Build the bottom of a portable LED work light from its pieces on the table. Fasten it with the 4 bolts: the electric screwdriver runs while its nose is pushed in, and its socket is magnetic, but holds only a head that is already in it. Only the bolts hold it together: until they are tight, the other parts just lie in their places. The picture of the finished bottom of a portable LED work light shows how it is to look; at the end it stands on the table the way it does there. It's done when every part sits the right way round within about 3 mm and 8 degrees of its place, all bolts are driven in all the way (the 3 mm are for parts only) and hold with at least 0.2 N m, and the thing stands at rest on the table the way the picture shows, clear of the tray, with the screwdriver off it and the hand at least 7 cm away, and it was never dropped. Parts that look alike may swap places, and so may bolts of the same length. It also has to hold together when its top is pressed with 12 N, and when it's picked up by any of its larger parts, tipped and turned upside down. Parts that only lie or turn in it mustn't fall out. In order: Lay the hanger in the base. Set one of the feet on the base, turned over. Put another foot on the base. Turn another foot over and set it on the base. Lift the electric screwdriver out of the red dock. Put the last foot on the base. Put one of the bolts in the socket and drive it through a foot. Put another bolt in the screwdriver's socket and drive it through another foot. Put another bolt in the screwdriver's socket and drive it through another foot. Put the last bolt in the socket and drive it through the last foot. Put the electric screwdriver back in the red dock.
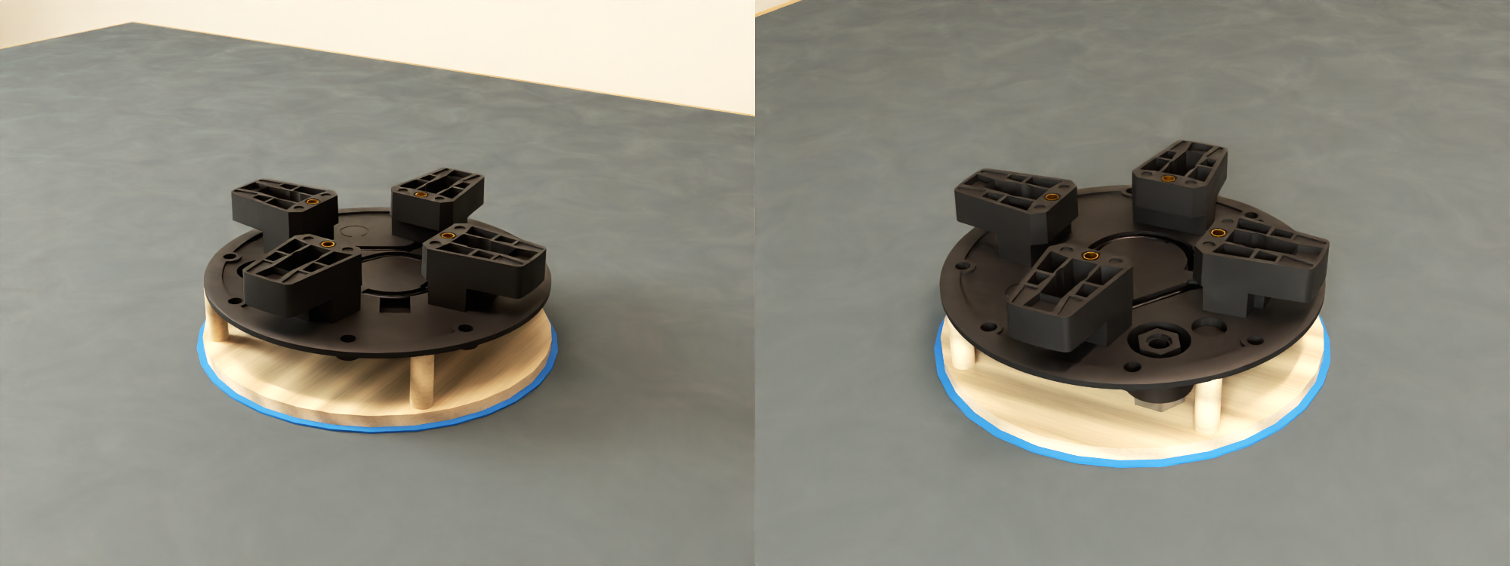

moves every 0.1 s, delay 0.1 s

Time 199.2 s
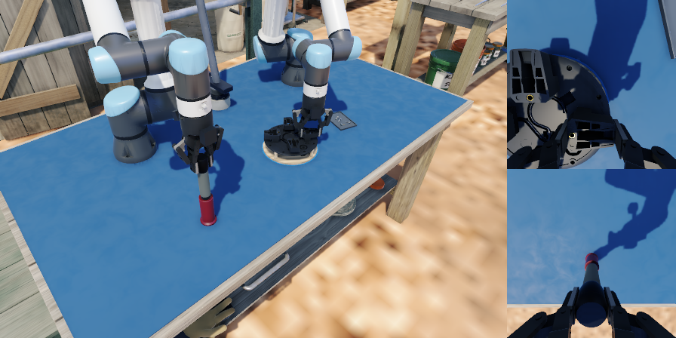C540 R468643425500600499575500566035 L551680513501600499600499507056

L501501499499500498500
hold
L500501500500500498500
L499501501
L498501502
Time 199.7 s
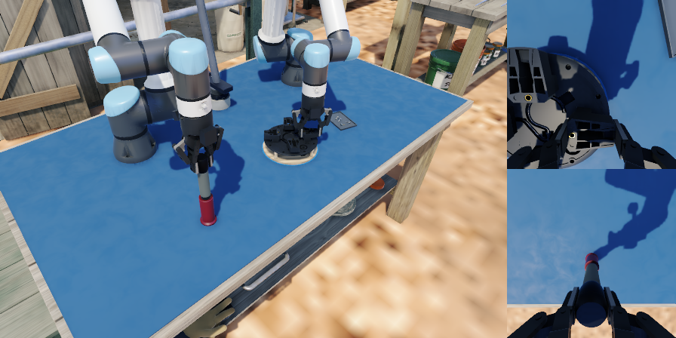C540 R468643425500600499575500566035 L551680513504600498600497507056

L497501503
L498502502501500502500
L499501501501500504500
L499501500
L500501499501500501500
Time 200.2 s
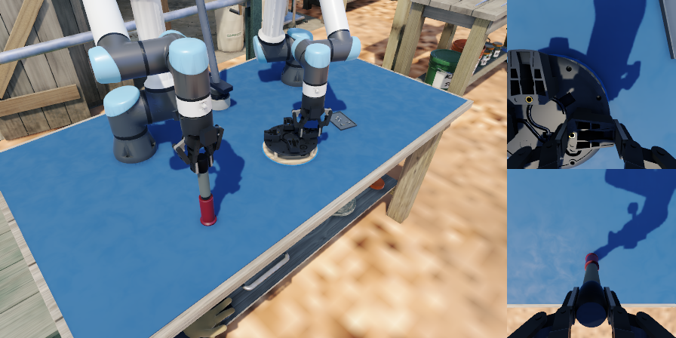C540 R468643425500600499575500566035 L551681513501600499600499507056

hold
hold
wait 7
L500501500500500500515
L500500500500500500512
hold
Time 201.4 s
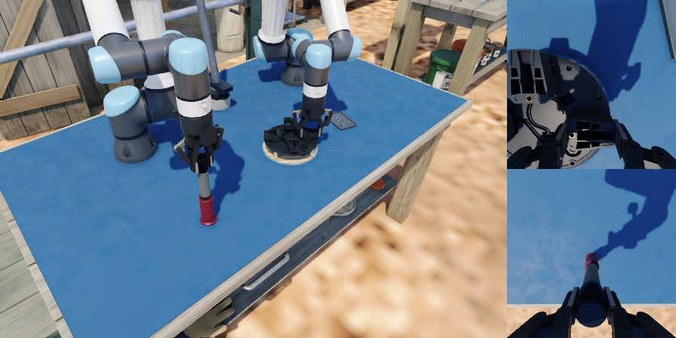C540 R468643425500600499575500566035 L551681513501600500600499507066

L500500500
hold
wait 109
L500499500
L500493501
L500487501500501500494
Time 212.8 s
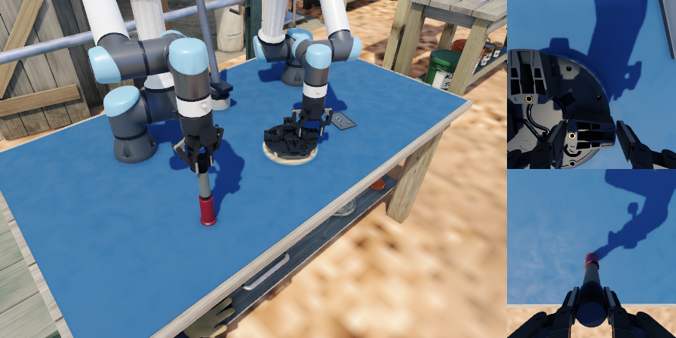C540 R468643425500600499575500566035 L551680513501600500600499507068

L503480505500502500500
L508476511500503500481
L516475519500505500500
L523479526501508500487
L528485532501509500500
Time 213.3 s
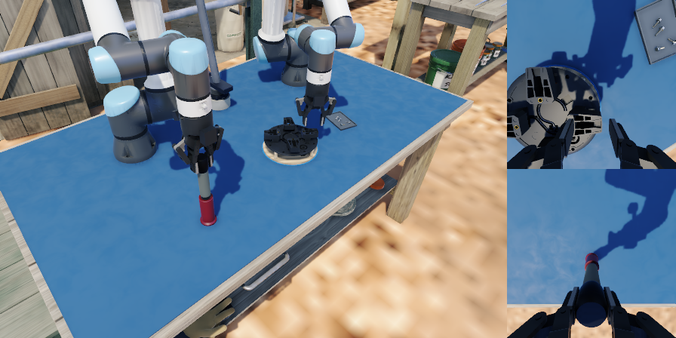C540 R468643425500600499575500566035 L556669519501600499600499500041

L531493536501508500490
L533502537501508500500
L534508537501508500500
L532515537501507500497
L530519535501507500500
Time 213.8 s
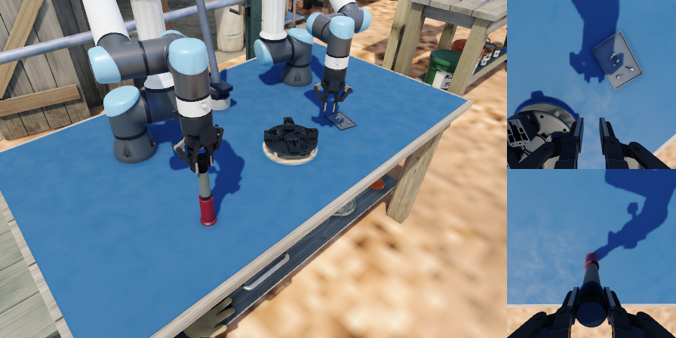C540 R468643425500600499575500566035 L573668539500600499599500485019

L526525531501507499500
L522529528501506499500
L516526521501504499500
L510519511501502499500
L505512505
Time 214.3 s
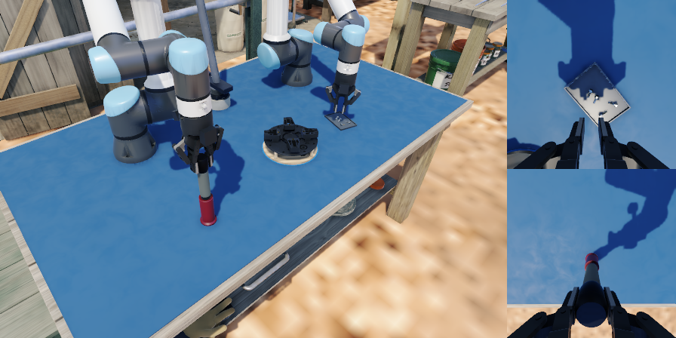C540 R468643425500600499575500566035 L585681553499600500597501475020

L502506502500501500500
hold
hold
hold
hold
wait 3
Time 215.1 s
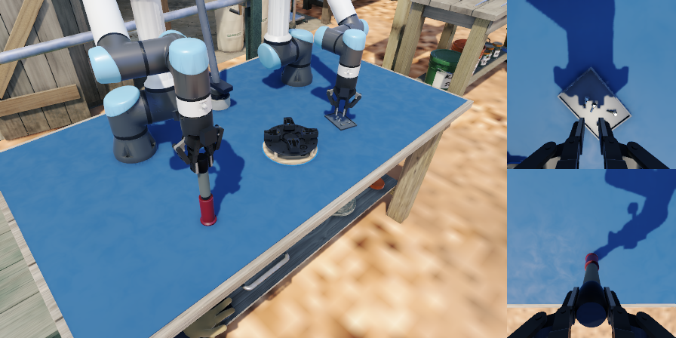C540 R468643425500600499575500566035 L586683554499600500596501474020

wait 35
L500500499500500500503
L500501499
L500504500500499500494
L500508500500498500500
L500511499500498500500
L500512499500498500500
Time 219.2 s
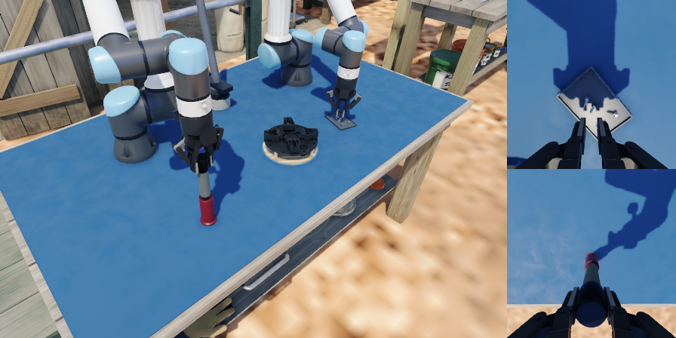C540 R468643425500600499575500566035 L586686553499600500597501475016

L500511500
L500509501
L500507501
L500505500500500499503
L501504500
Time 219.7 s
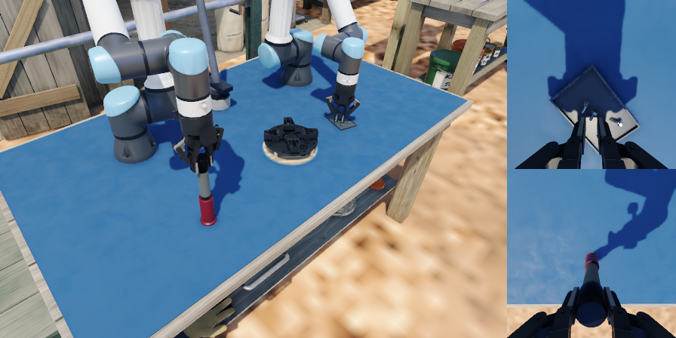C540 R468643425500600499575500566035 L586691553499600500597501477016

L500503501500500500495
hold
hold
hold
L500501500500500500485
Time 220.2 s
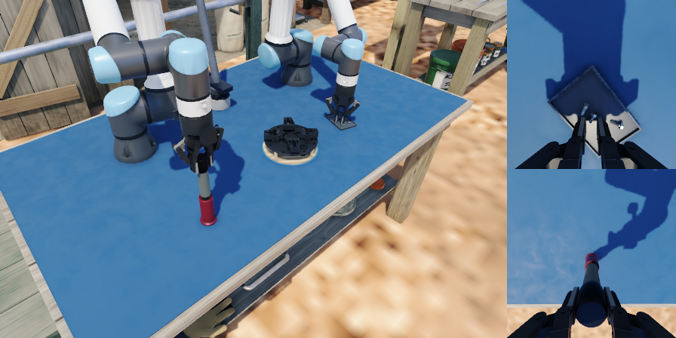C540 R468643425500600499575500566035 L586692553500600500597500477015

L500498500
L500501500
hold
hold
hold
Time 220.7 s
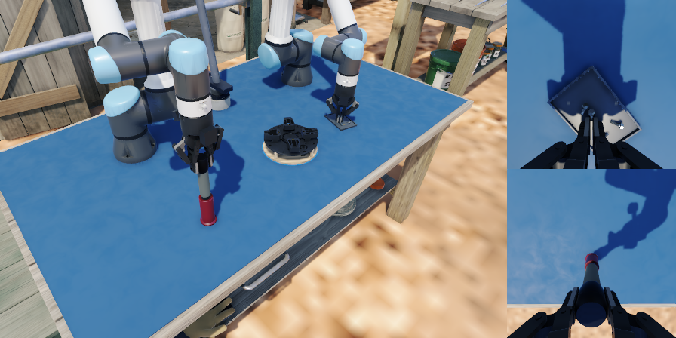C540 R468643425500600499575500566035 L586692553500600500597500477002

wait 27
R500500501 L500500500
hold
R500494501 L500495500500499501500
R499487500 L500489500501498502500
R500476500 L500484498503493506500
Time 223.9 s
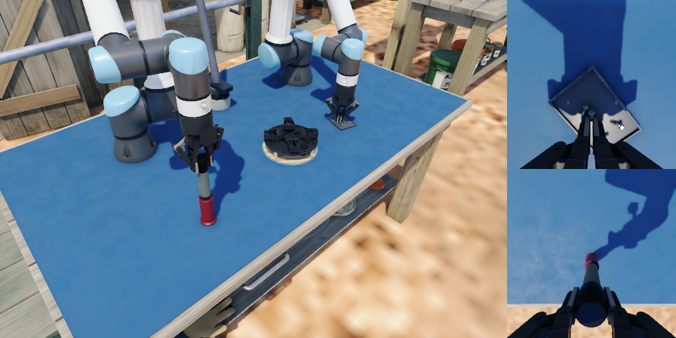C540 R468642426500600499575500566035 L586690553499600500597501478003

R500469499 L498482497507486512500
R500466499 L495483495511479519500
R500465499 L493485493515473525500
R501466500 L493487492518469528500
R502466501 L493488491521467528500
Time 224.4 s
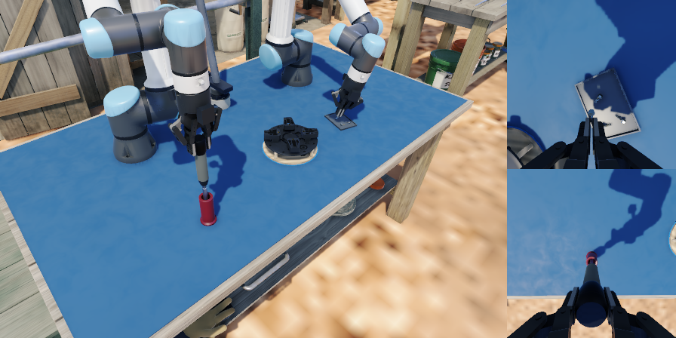C540 R468626426500600500575500566035 L584682551467593513594531516003

R507470507500499500500 L493489490523468527500
R514475516 L493489490525469527500
R523482526500499500500 L493489490526470526500
R531487534500498500500 L492490490528471525500
R535489538500497500500 L492491490529473525500
